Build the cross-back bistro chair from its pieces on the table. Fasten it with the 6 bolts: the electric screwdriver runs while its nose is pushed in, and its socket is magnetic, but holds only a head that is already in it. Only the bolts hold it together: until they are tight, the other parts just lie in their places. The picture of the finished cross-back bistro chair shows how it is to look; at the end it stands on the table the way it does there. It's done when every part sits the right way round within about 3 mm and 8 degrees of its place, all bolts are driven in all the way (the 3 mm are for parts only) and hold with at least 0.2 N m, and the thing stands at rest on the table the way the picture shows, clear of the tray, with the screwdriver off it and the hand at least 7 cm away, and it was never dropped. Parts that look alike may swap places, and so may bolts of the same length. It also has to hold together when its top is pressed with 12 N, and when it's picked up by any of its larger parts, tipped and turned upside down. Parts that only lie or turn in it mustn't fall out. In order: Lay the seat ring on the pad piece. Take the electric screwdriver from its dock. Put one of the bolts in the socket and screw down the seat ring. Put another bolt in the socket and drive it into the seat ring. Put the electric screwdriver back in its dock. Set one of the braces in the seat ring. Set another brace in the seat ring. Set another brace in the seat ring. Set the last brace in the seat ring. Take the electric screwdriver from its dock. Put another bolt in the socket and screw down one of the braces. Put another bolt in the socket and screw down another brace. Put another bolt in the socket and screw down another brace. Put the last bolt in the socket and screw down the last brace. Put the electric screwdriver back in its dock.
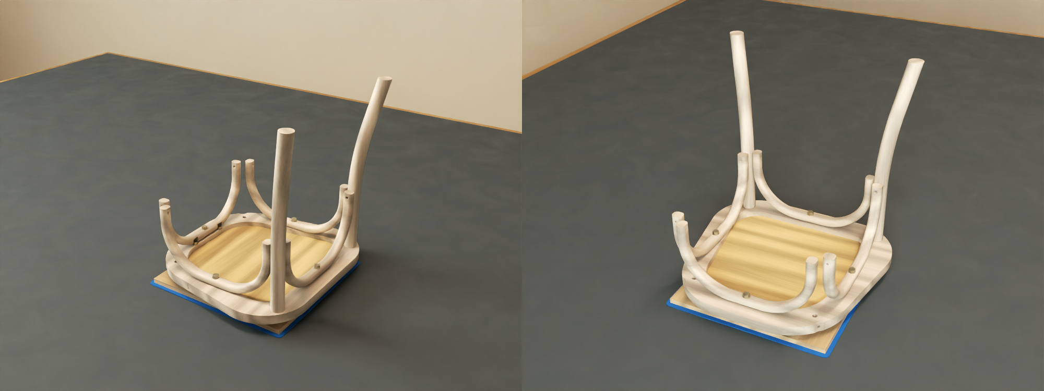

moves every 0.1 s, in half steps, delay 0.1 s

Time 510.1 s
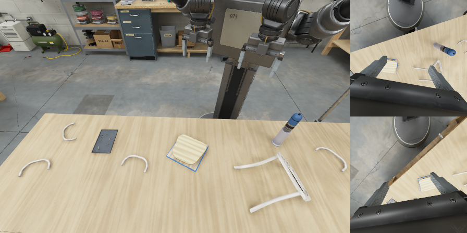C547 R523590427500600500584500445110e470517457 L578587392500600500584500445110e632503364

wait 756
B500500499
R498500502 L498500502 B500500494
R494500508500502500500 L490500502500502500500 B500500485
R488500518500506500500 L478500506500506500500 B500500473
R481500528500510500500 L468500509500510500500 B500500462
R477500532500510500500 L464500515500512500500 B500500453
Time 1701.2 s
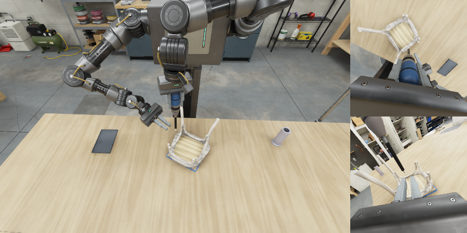C547 R488645368577523440436533431011e376603421 L499607363499600501403500474036e559522376

R432518495589530468500e460432513 L517554438500480500500
R428518495591536468503 L519562426498478500500
R428520499589540470500 L519566424498478498500
R430522501587544472497 L517564430498478498500
R430524503585550472500 L513554448498482500500
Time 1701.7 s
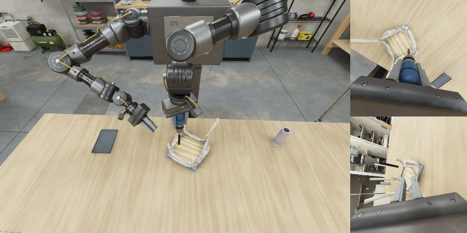C547 R471650368570547446441581494014e367589425 L504621347500600501409500458036e557534371

R430524503583552474500e482452512 L509542466498488500500
R432522503576554475500 L504526482
R436520503572556479500 L500514494500498500500
R434520503572562481500
R434518501570564481500
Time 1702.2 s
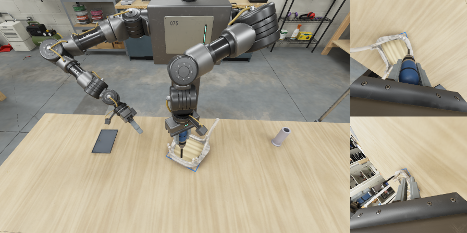C547 R454656368559567454473570567009e364580428 L505629340500600501412500452036e556540370

R428518501570570483500
R424518501568574485500e496470496
R426518503564576487500
R426518503562580489500
R428518503558582493500
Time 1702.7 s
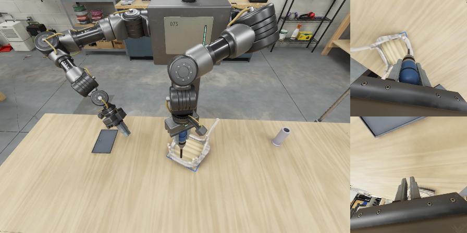C547 R436660368544583466531522592009e363574428 L505629340500600501412500452036e556540370

R424518503556586495500
R426516503550588499500
R428514501546588501500e508486478
R430512501544590505500 Le498492500
R430514503542592507500
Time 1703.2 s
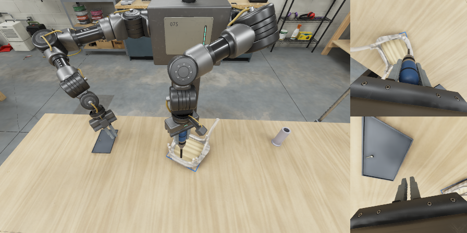C547 R418664369526594479587487548009e364571425 L505629340500600501412500452036e556540370

R432514503536594509500
R432518503532594513500 L502500500
R434516501528590515500
R438514501524584514500
R452510503516566512500
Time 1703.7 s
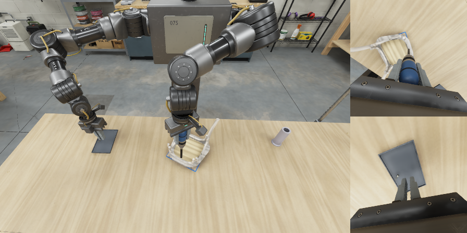C547 R401668369507600494595492470009e368571418 L505629340500600501412500452036e556539370

R466508503510544510500
R482504502506522506500
hold
hold
hold
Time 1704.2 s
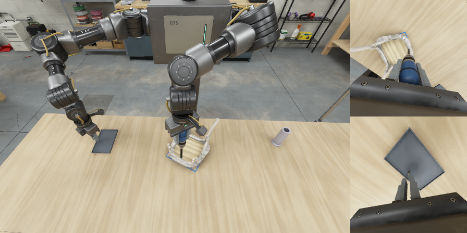C547 R395670369501600500584500445009e369572416 L505629340500600501412500452036e556539370

hold
hold
hold
hold
hold
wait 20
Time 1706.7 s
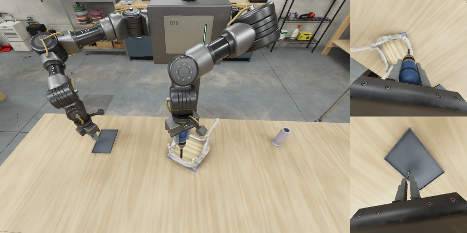C547 R395670369500600500584500445009e369572416 L505629340500600501412500452036e556539370

hold
hold
hold
hold
hold
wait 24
